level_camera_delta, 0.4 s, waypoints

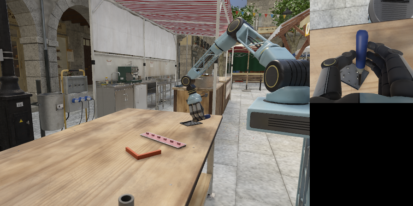R 330 343 1450, 32 93 -20, -53 0 -85, 25, tips 0 -26 175, 30 23 178, 0 23 178, -30 23 178. Base. Camera 1177, 0 16 99, 100 0 0

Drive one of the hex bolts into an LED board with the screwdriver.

R486500494500514500486t500525490i500488496m500485495r500485495 B500500500
